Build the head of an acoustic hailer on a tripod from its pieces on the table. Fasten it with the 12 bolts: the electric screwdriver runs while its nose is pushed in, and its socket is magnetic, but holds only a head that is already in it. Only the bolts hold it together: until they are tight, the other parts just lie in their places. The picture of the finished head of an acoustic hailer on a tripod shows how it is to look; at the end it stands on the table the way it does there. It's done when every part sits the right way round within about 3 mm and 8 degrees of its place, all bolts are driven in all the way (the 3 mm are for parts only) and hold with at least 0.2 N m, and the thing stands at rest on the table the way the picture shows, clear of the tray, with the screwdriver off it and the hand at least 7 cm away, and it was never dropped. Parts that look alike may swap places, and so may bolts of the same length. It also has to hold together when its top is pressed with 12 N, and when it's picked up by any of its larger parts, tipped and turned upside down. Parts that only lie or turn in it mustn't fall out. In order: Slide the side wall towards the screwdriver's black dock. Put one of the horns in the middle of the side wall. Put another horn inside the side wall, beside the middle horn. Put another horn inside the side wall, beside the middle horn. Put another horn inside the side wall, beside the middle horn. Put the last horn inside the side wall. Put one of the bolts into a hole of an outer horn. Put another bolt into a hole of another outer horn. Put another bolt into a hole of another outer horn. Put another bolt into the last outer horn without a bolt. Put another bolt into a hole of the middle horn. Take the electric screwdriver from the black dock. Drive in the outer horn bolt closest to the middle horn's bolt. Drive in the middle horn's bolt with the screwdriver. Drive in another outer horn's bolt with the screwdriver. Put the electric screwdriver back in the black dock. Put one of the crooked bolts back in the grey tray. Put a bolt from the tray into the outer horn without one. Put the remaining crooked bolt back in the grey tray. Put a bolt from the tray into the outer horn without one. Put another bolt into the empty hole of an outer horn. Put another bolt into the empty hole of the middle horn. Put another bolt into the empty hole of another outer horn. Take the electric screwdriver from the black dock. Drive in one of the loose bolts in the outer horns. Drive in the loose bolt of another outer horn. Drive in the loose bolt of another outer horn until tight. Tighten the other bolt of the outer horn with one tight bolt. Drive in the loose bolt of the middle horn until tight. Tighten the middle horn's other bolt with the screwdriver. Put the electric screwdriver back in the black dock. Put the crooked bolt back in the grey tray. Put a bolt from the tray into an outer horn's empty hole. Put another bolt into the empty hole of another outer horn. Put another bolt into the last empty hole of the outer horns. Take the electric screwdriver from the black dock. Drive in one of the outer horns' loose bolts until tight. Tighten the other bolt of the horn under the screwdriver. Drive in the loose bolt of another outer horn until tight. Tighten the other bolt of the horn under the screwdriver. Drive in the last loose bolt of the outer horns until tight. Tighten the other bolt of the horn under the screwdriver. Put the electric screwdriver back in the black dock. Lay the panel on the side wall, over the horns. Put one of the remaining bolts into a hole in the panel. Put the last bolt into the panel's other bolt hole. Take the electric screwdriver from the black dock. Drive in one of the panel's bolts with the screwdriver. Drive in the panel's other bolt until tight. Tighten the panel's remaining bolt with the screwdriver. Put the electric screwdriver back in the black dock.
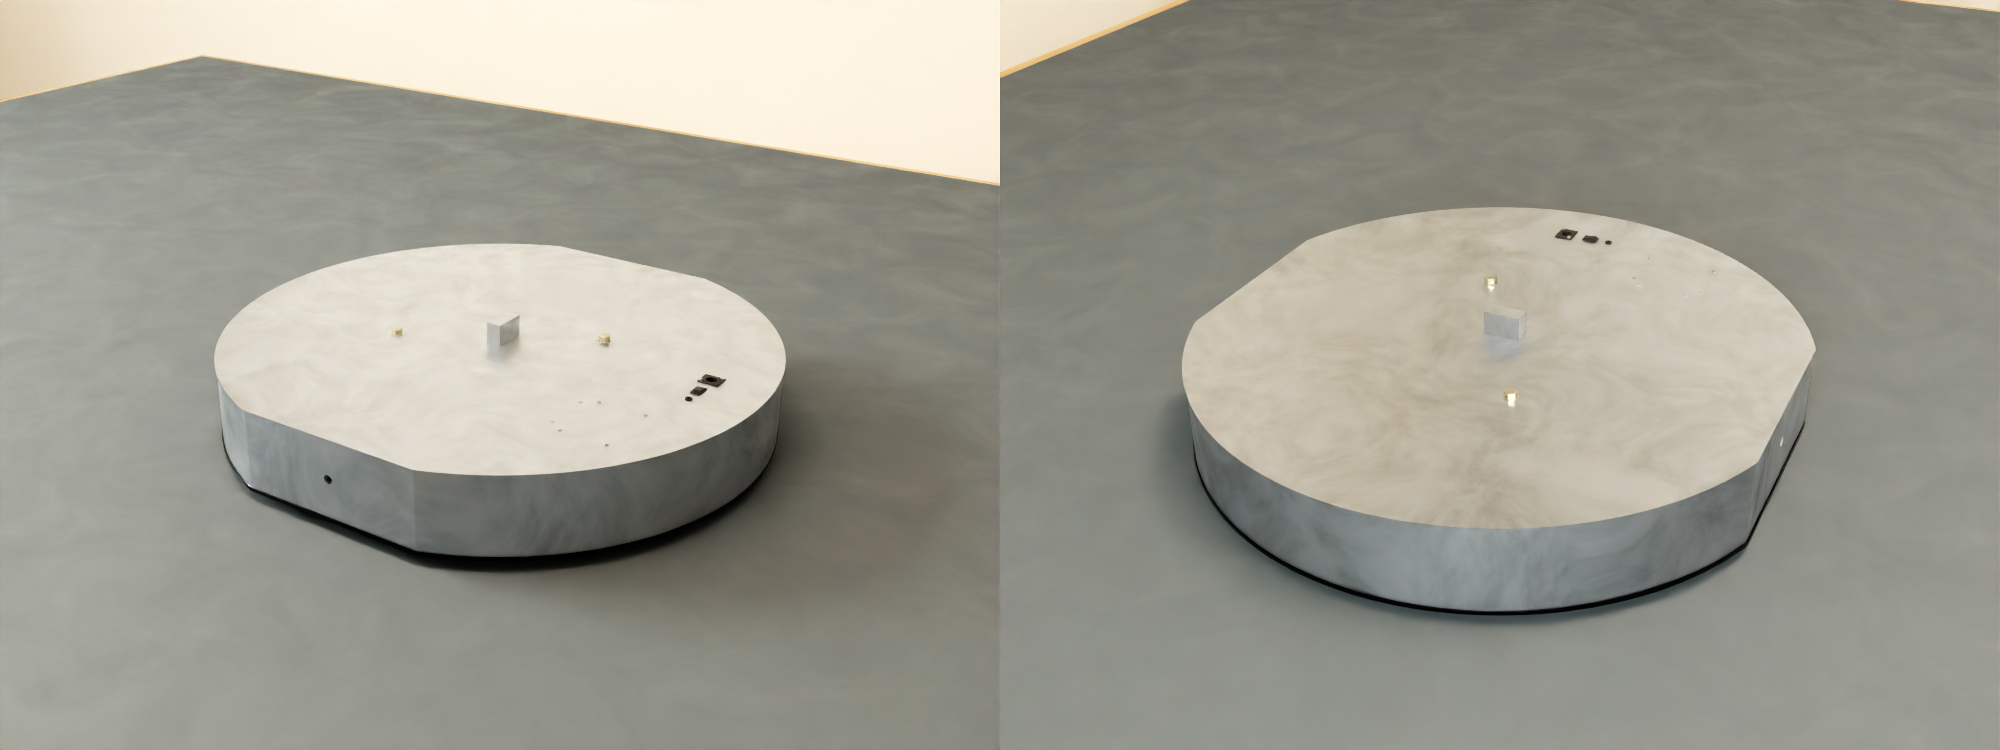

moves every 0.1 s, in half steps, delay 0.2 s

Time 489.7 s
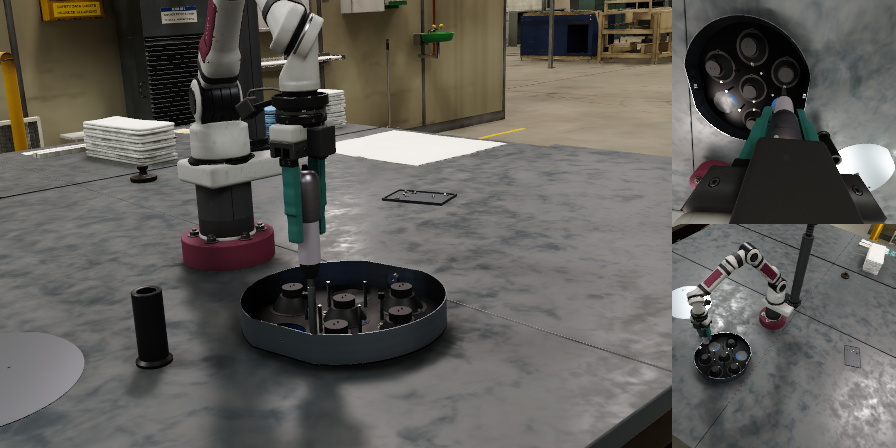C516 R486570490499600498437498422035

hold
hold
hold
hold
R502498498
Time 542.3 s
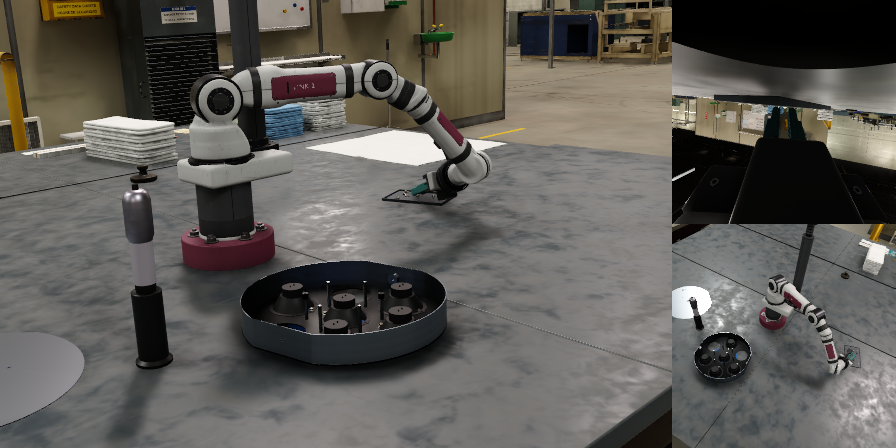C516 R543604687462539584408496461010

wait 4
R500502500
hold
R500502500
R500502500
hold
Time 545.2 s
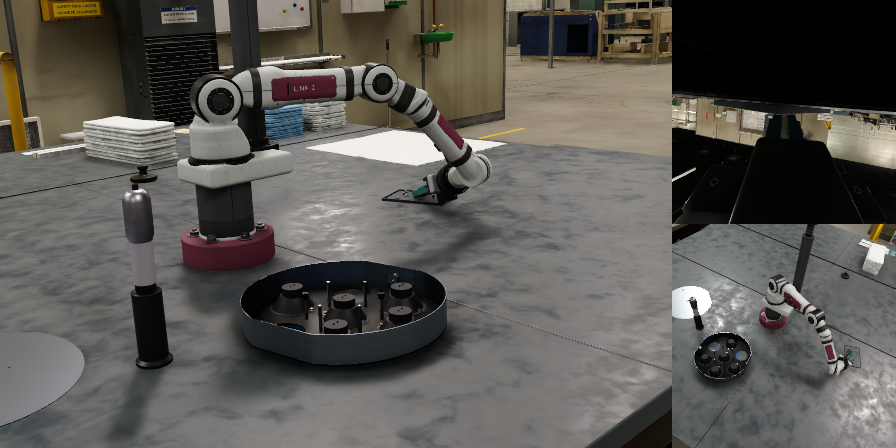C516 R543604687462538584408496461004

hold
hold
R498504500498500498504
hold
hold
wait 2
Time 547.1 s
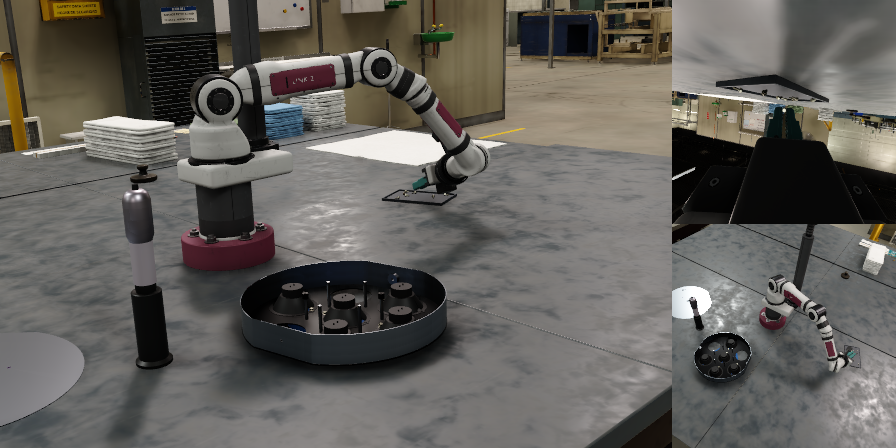C516 R543596683466542584407500462004

R490484394489500483500
R489492390489500481500
R489496390487500481500
R487498391487500481500
R487498389487500481500
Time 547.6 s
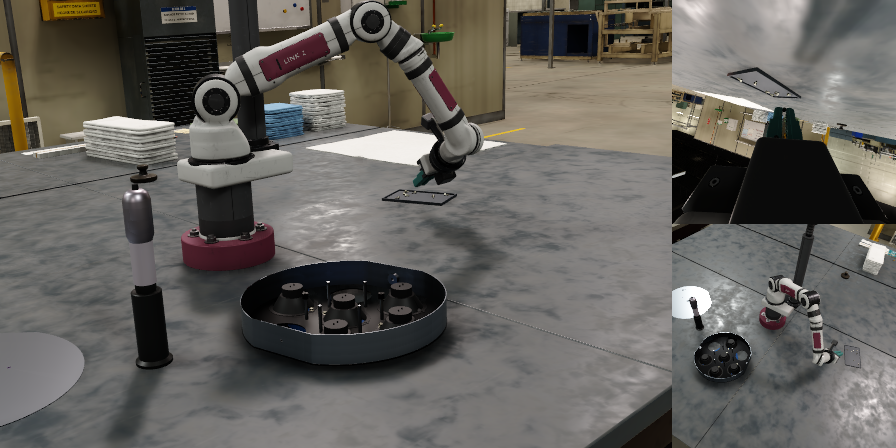C516 R540592656476553581407512464004

R487498387485500479500
R487496387483498479500
R485496387483498481500
R485498387483498481500
R483498387483500479500
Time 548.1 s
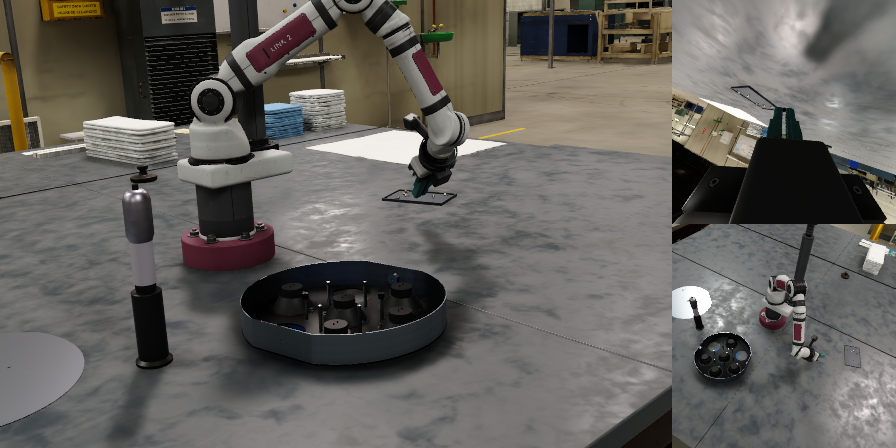C516 R536590628488566574410525463004

R483498387481500479500
R483500387479498481500
R481500389479498481500
R477498389477498481500
R476498391477498483500
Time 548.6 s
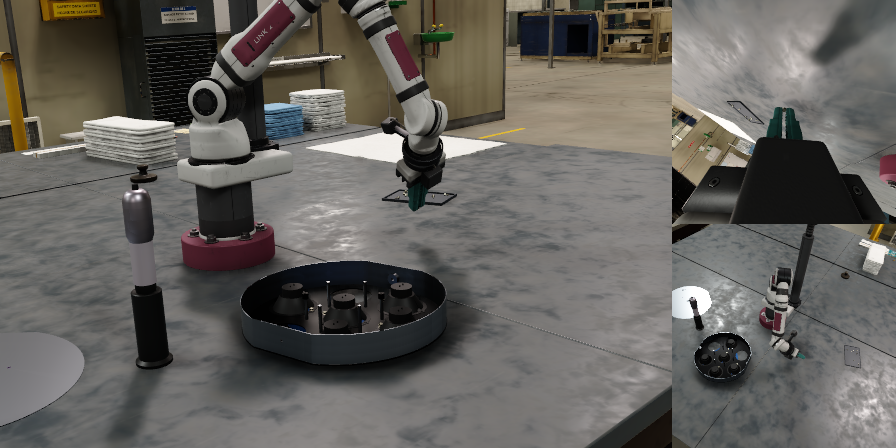C516 R532590599501578563416535459004

R476500391475496483500
R473502389475496485500
R469500388475496485500
R469500390475496487500
R467500390473496488500
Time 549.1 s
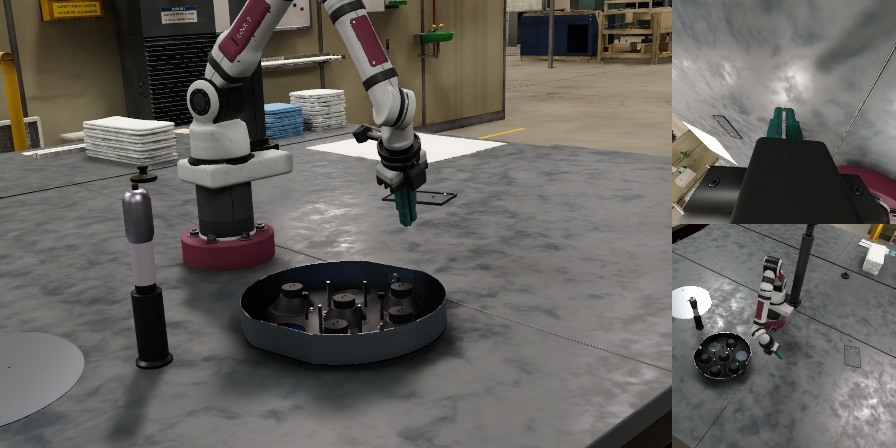C516 R525589572513587547422538450004

R466500392471494490500
R462498392471494492500
R460496392474494494500
R457496390474494496500
R455496388472494498500
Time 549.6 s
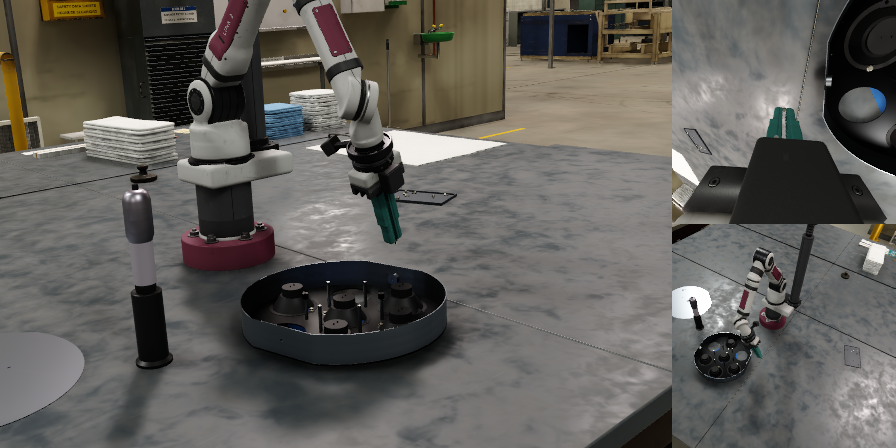C516 R515589545520594528428534439004

R453494389472494502500
R449494391474494504500
R446494393476494505500
R444496395476492507500
R444500397477492509500
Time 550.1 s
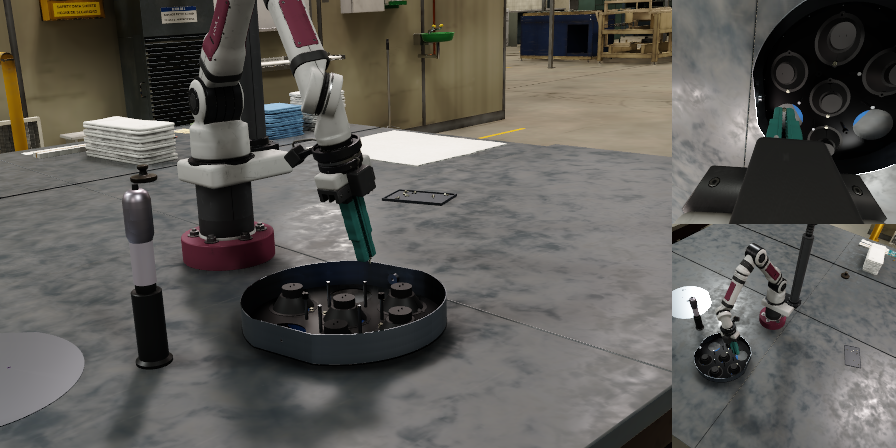C516 R503588517520598509432520429004

R444504401479494509500
R446512403483494511500
R455524419485494513500
R468536440487496511500
R482538463490496507500
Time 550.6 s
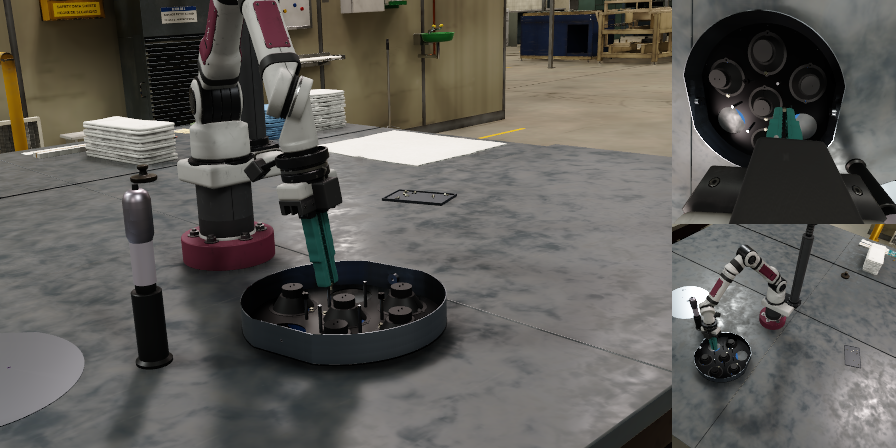C516 R489590494512599495436504423004

R491536483494498504500
R496526494
hold
hold
R500500500
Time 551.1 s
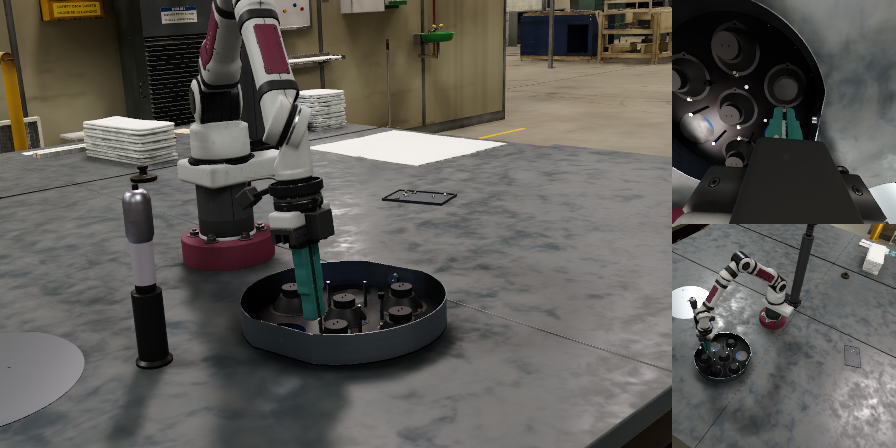C516 R486597489508599491437498422004

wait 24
R500504500
R498516502
R494530504
R494534504
hold
hold
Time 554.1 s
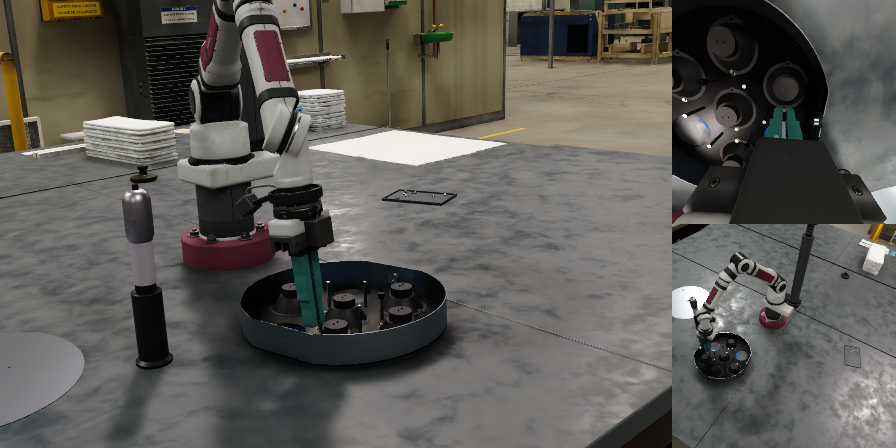C516 R486602490508599491437498422004

R500500500
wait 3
R500502500
hold
R500502500
R500502500
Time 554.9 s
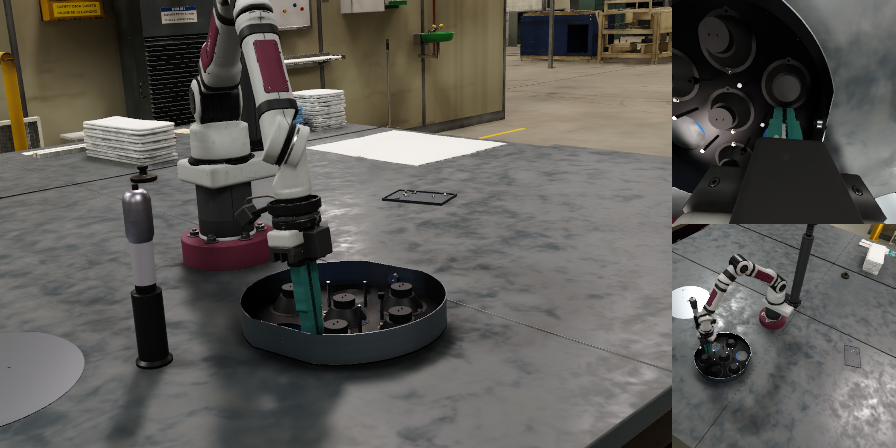C516 R486603490508599491437498422004

hold
R500504500
hold
hold
R500502500
hold
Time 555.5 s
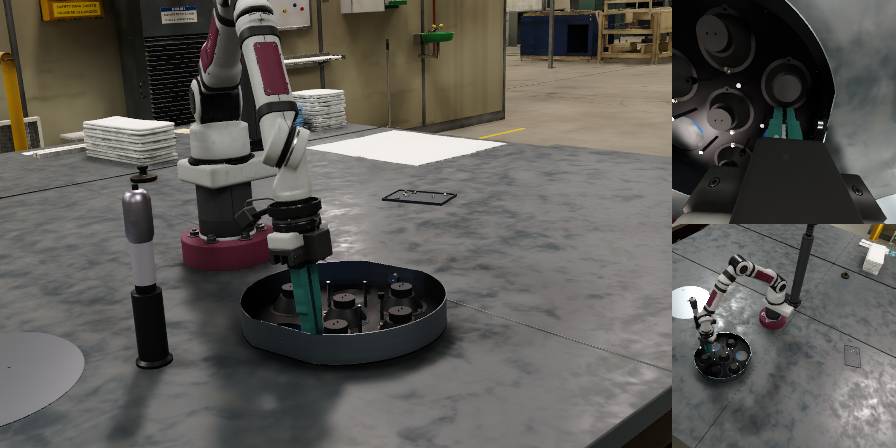C516 R486604490508599491437498422004

R500502500
R500502500
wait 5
R502502500
hold
hold
R502504498
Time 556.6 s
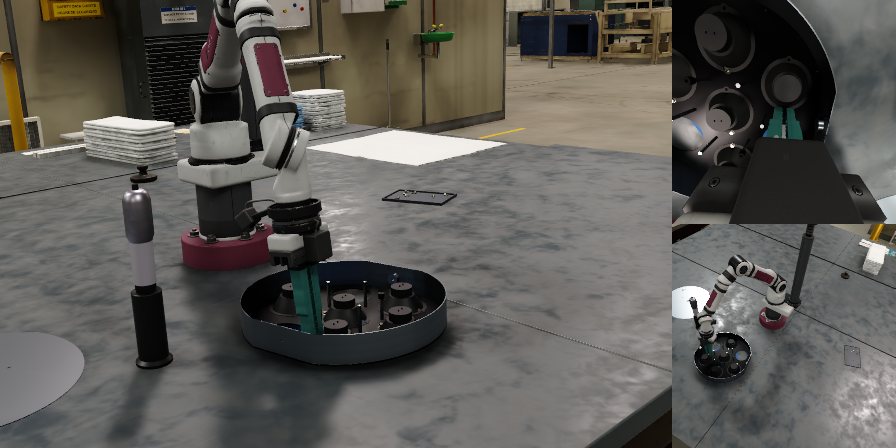C516 R486605490508599491437498422004

hold
hold
R502502500
R500502500
hold
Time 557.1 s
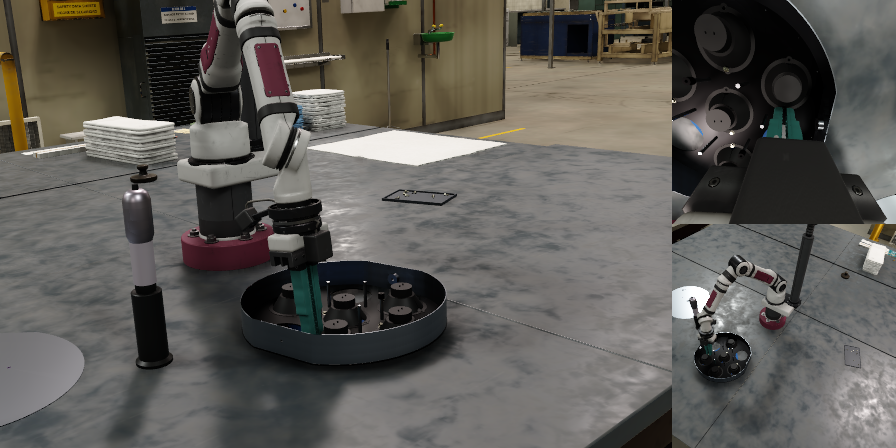C516 R486605490508599491437498422004

R500504502
hold
hold
hold
R500504500
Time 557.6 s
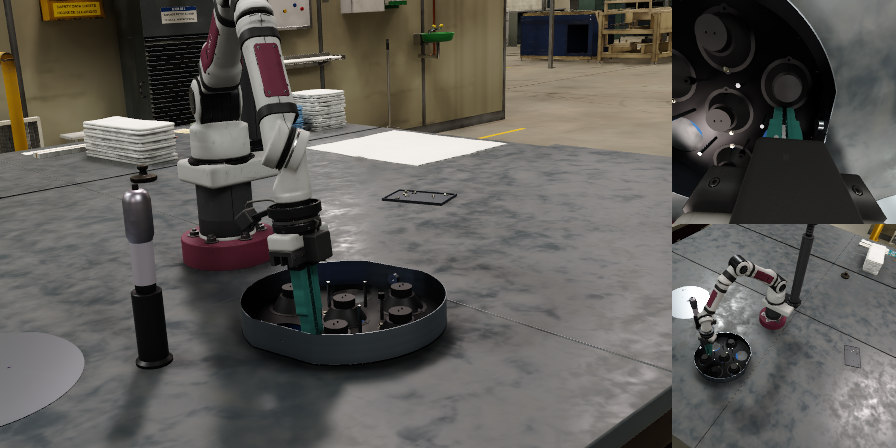C516 R486605490508599491437498422004

hold
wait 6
R500504500500500500515
R500504500500500500508
hold
hold
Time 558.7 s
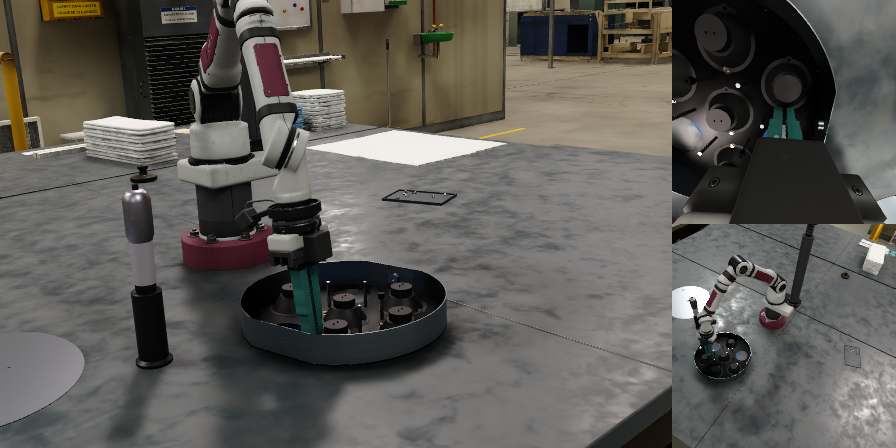C516 R486605490508599491437498422016

hold
hold
hold
hold
hold
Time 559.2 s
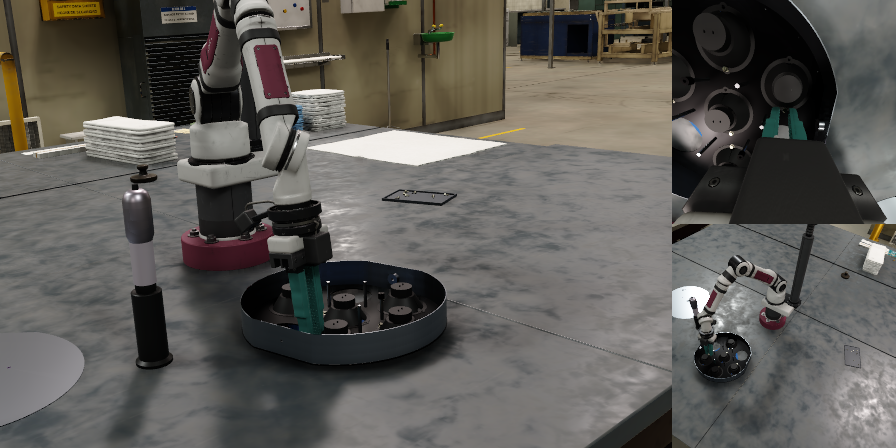C516 R486605490508599491437498422012

hold
hold
hold
hold
hold
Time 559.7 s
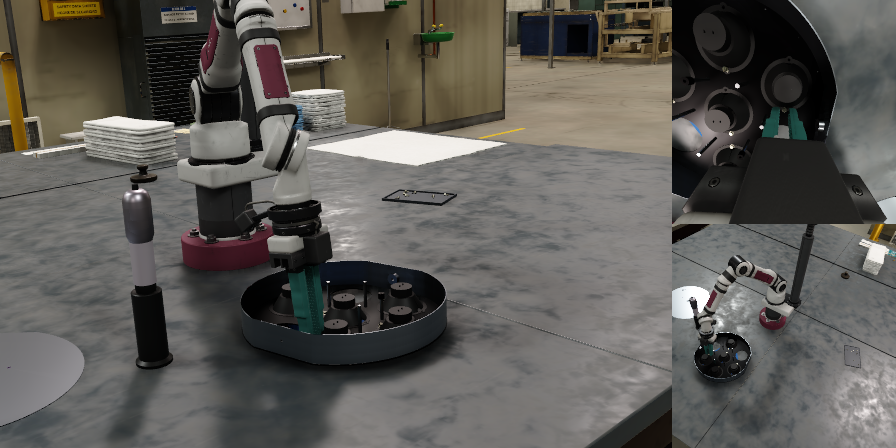C516 R486605490508599491437498422012

hold
R502486500
R504468498
R504462498
R504468498
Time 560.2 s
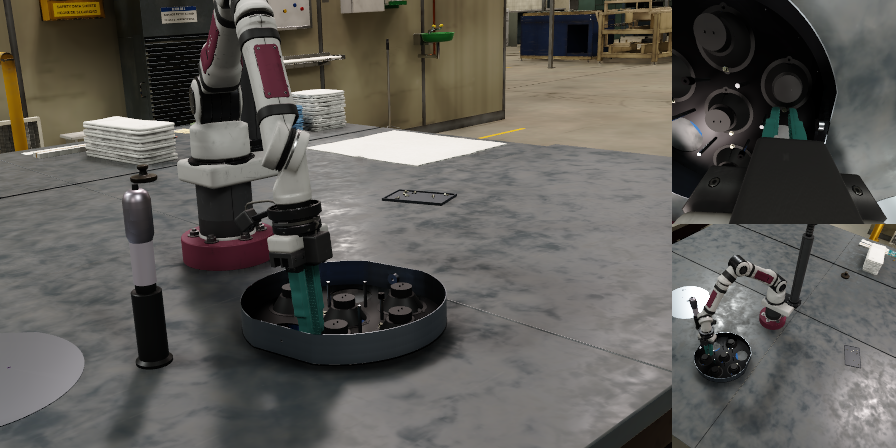C516 R486603490508599491437498422012

R504482498
hold
R500500500
hold
hold
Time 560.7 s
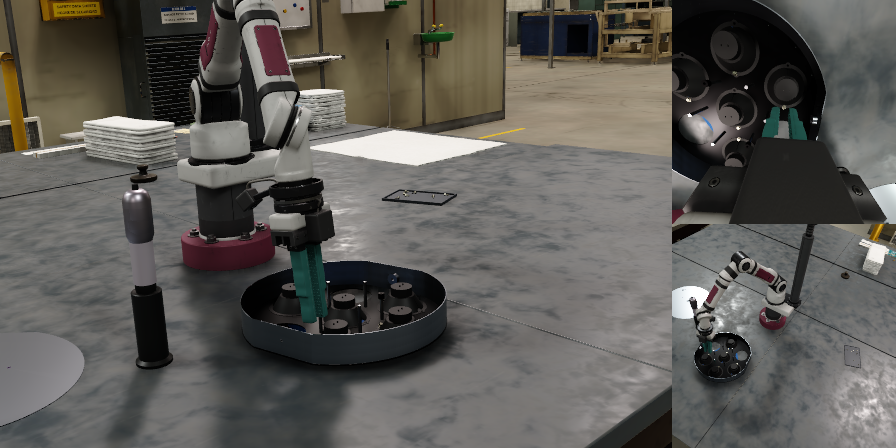C516 R487598489508599491437498422012

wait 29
R500502500502500502503
R498512502510500507500
R496520504517500513500
R496522502519500515495
R496520502515500513500
R498512502509500510500
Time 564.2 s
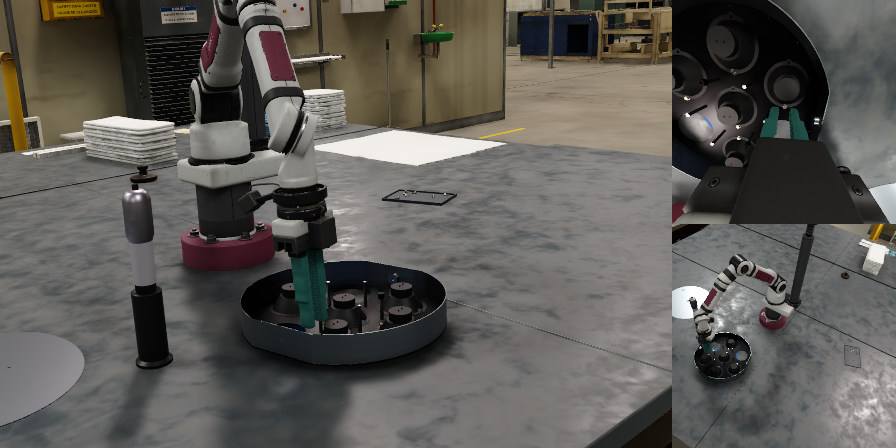C516 R486600490502600499437501422015

hold
hold
hold
hold
hold
hold
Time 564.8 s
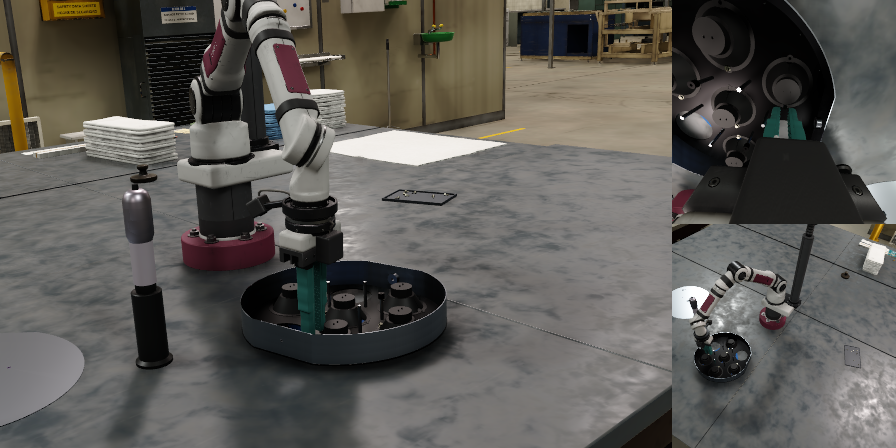C516 R486602490497600504437501422010

hold
hold
hold
R500502500
R500508500
R500514498
R500512498
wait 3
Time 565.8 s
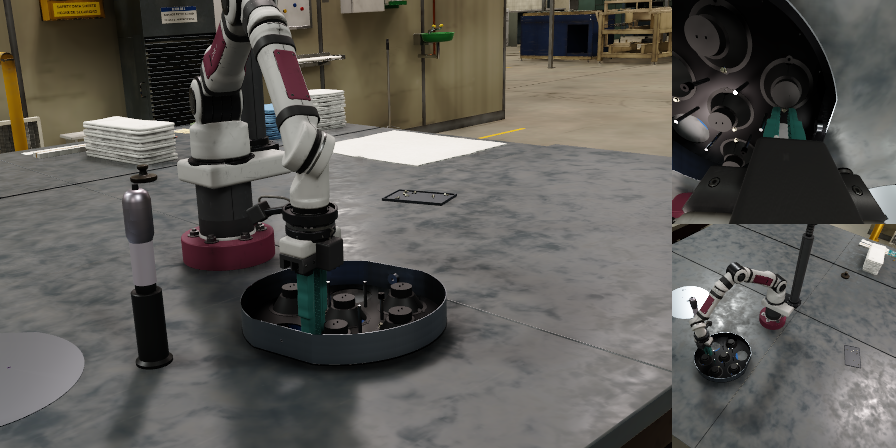C516 R486604490497600505437501422010

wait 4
R500500500500500500496
hold
hold
R500500500500500500497
hold
hold
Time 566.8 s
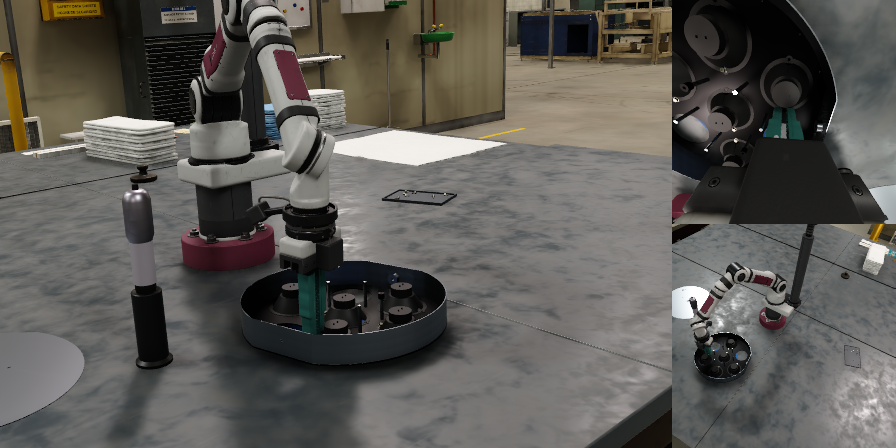C516 R486604490497600504437501422006

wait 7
R500492500500500498500
R502484500498500496500
R502478498489500491500
R502476496483500487500
R502476498483500487500
R502478498485500489500
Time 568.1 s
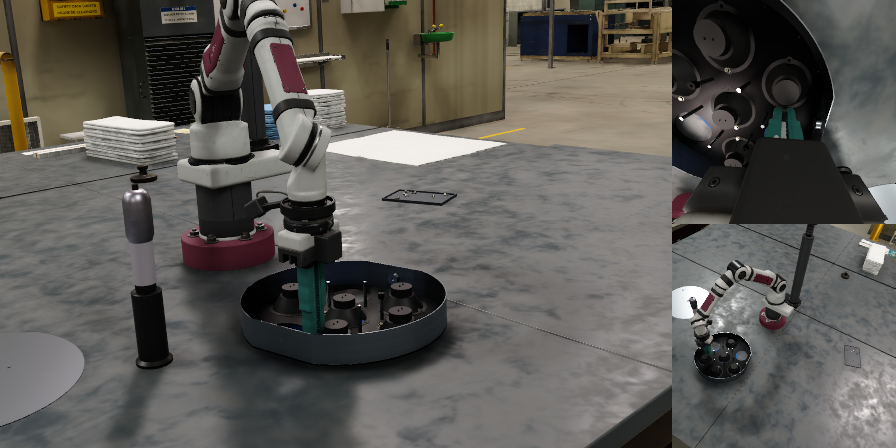C516 R486601489501600500437501422006

R500486500492500492500
hold
hold
hold
hold
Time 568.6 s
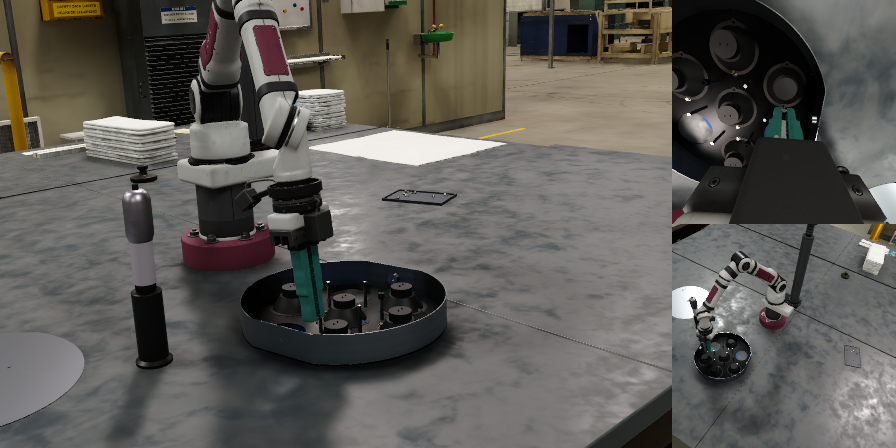C516 R486598489508599491437498422006

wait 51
R500512502
R496528502
R494536504
R496524504
hold
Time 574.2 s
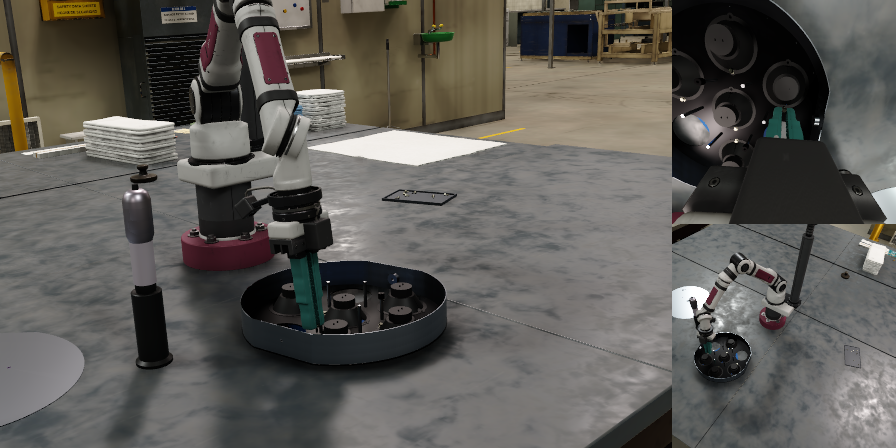C516 R486602490508599491437498422006

hold
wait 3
R500502500
R500504500
hold
R500502500
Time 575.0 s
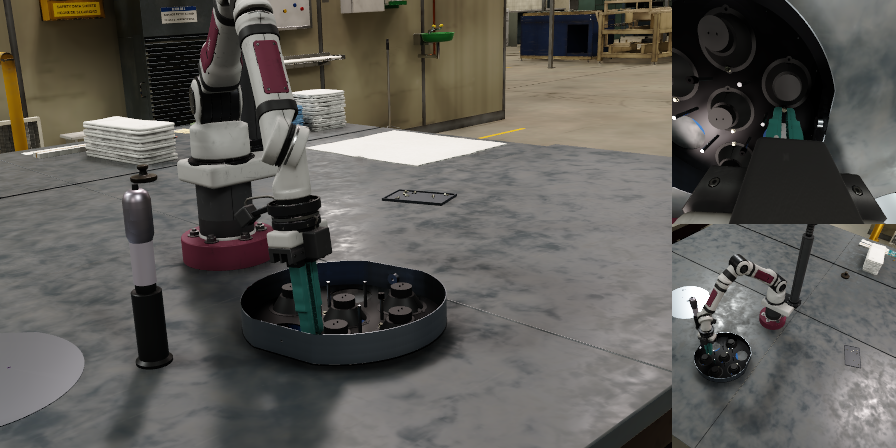C516 R485604490508599491437498422006

R500504500
hold
R500502500
R500502500
R500504500
R500504500
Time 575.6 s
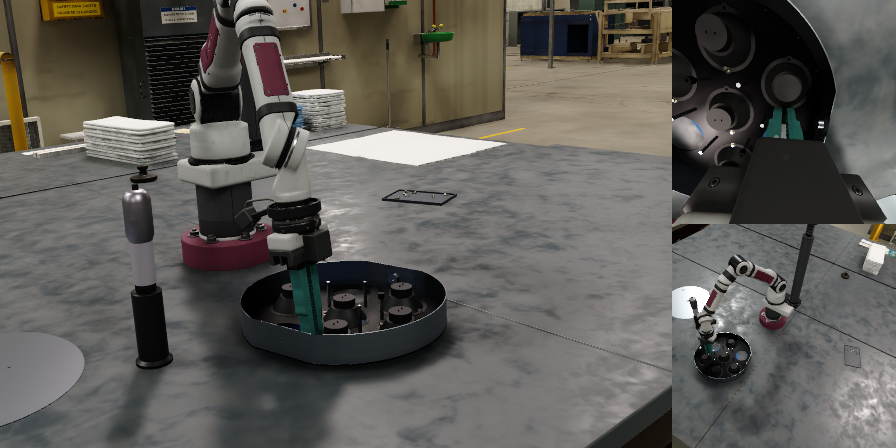C516 R485604490508599491437498422006

hold
R500504500
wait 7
R502504500
R502504498
hold
hold
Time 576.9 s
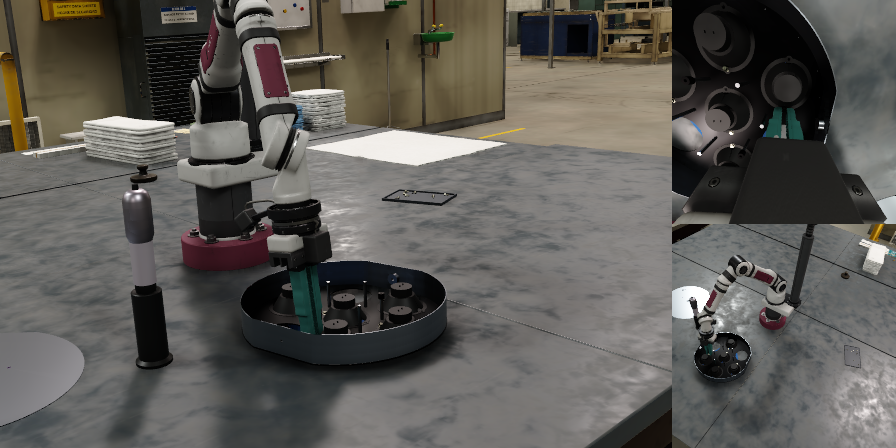C516 R485605490508599491437498422006

hold
R500504500
hold
hold
R498504500
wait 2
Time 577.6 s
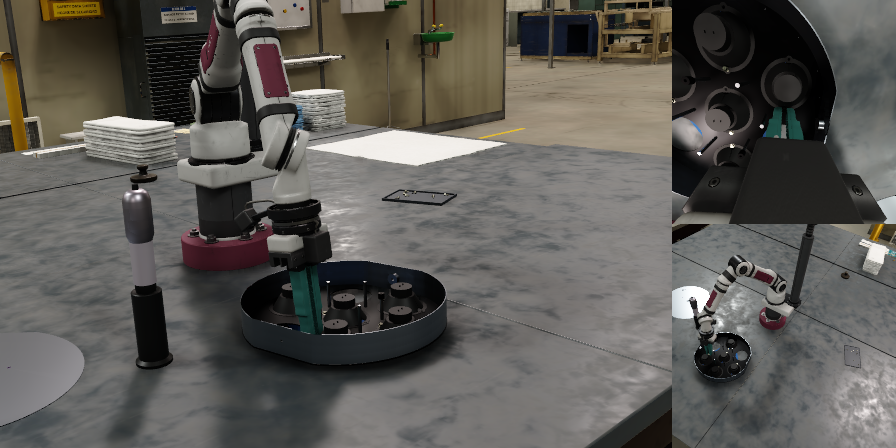C516 R485605490508599491437498422006

R500504500
hold
hold
hold
hold
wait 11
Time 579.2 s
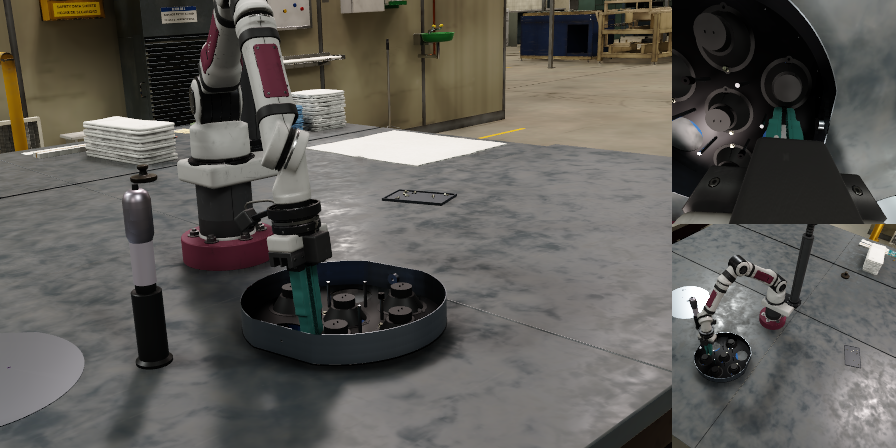C516 R485605490508599491437498422006

hold
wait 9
R500504500500500500506
hold
hold
hold
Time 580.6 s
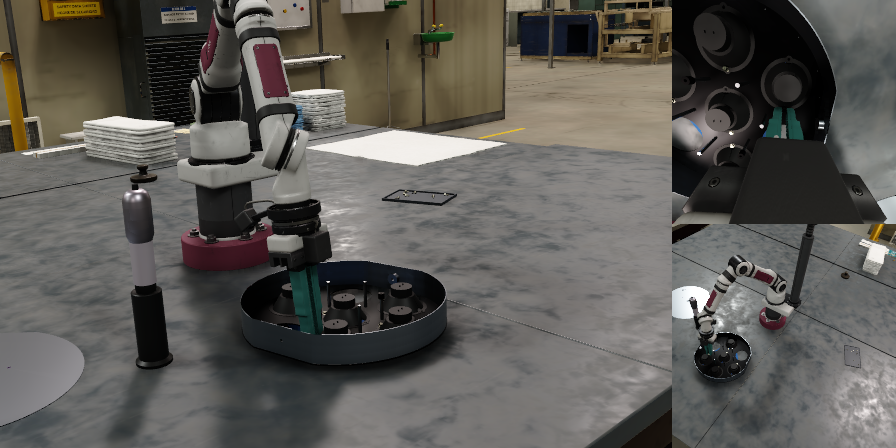C516 R485605490508599491437498422012

hold
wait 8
R502492500
R502476498
R504464496
R504466496
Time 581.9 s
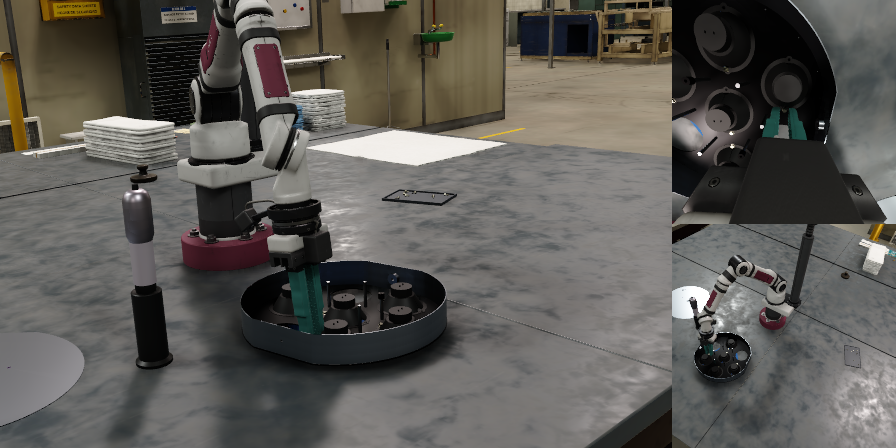C516 R486603490508599491437498422012

R504474498
hold
R502496500
hold
hold
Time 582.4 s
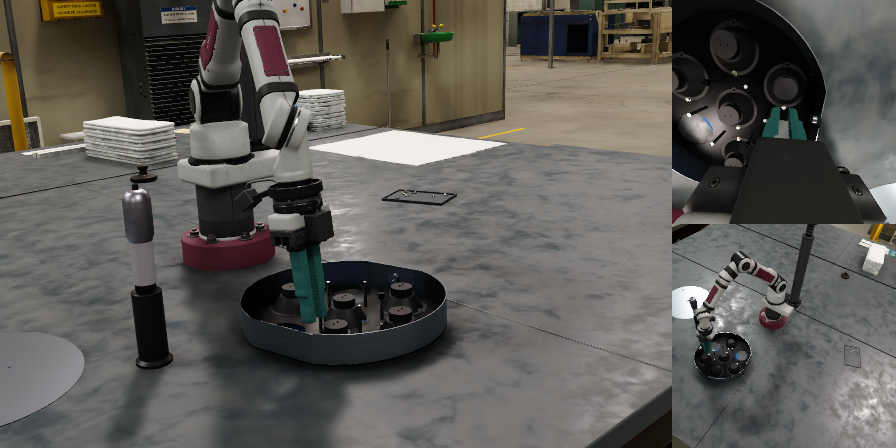C516 R486598489508599491437498422012

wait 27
R500496500
R502480502
R510462505
R537452518
R564454530500500500504
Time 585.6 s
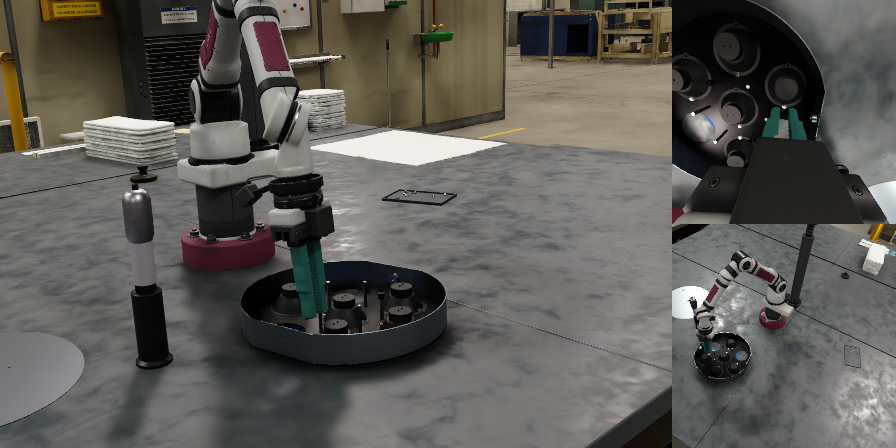C516 R487594490508599491437498422012

R582476537
R586502535
R568530526502500500497
R543546515
R520546507
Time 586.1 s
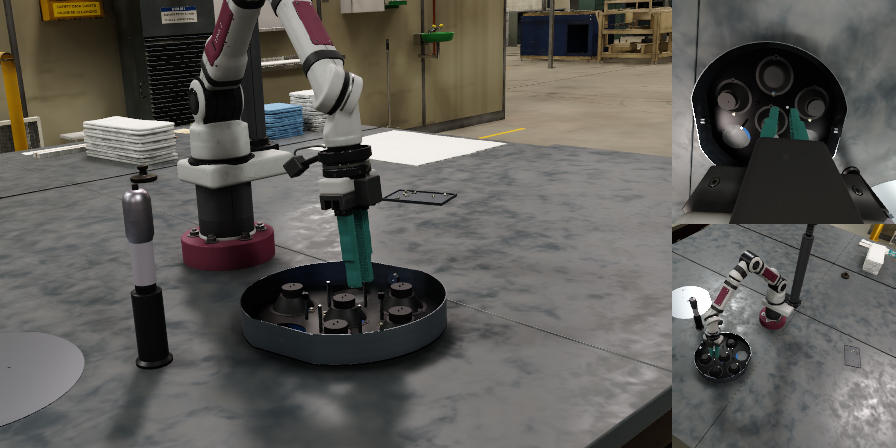C516 R506592498507599491437498422011

R506534502
R500518500
hold
R500502500500500498505
R500500500
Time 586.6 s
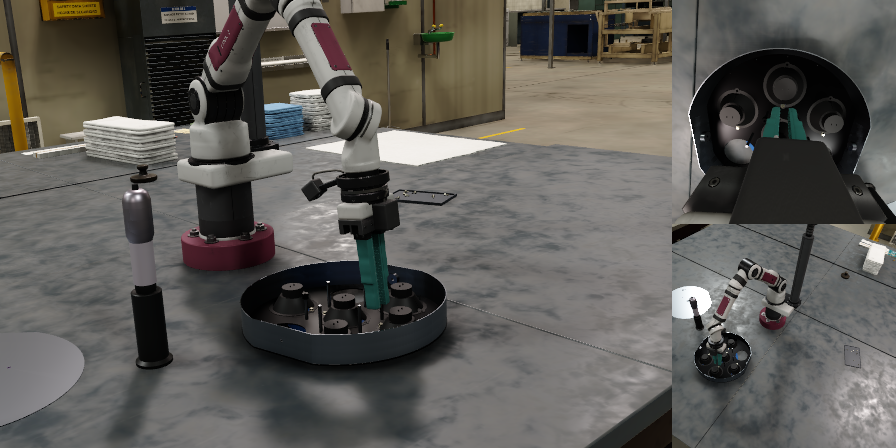C516 R508598498508599491437498422011

hold
R500500500500498500497
hold
hold
hold
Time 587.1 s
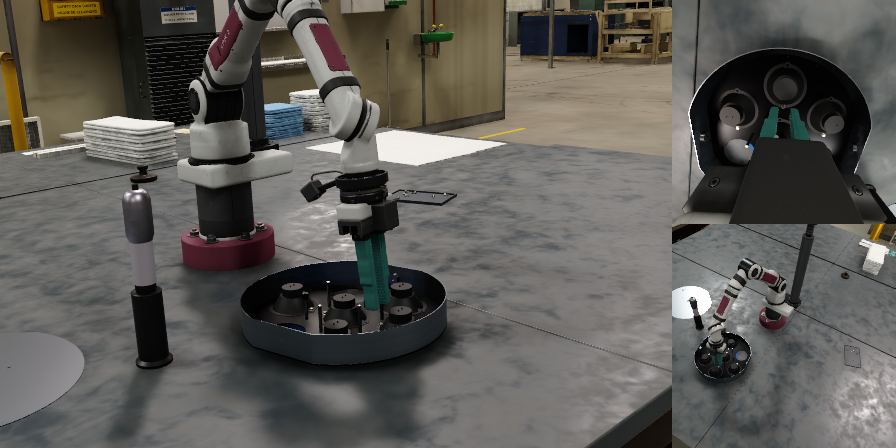C516 R508598498509599491438499422013

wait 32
R500504502500500500503
R498516504
R496524504500500500497
R496524504
R498516504
R500508502498500500509
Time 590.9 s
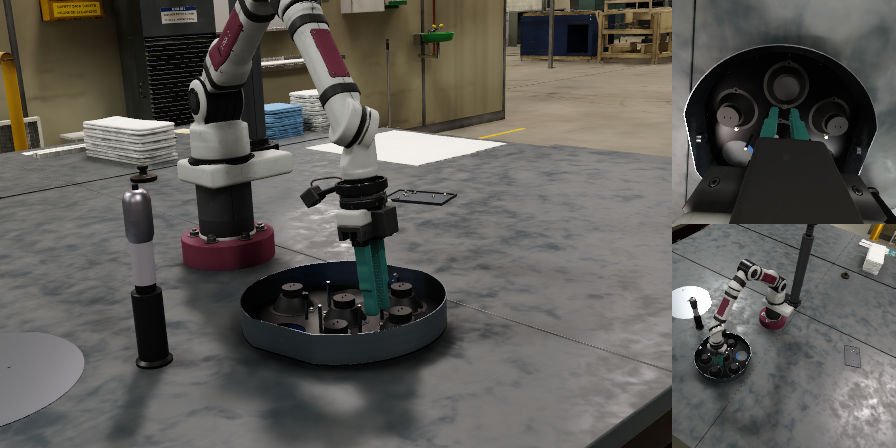C516 R507601499509599492438499422016

hold
hold
R500500500502502500497
hold
R500500500500500500500
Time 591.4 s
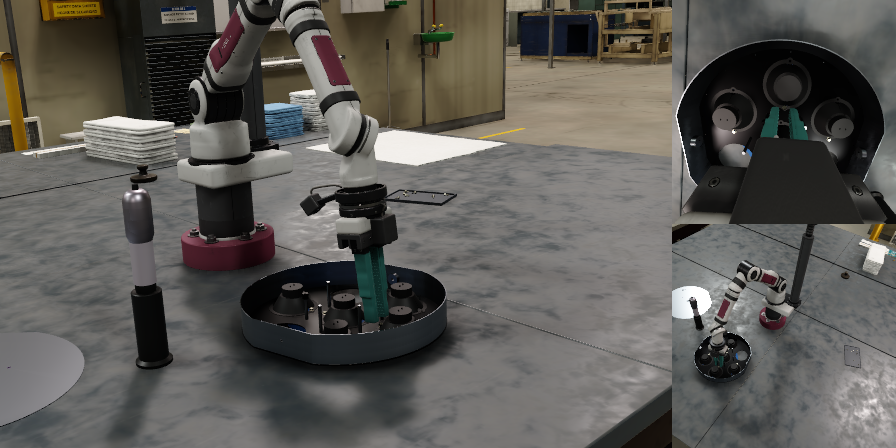C516 R507603499509599491438498422014

hold
hold
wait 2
R500502500
R500510500
R500516500
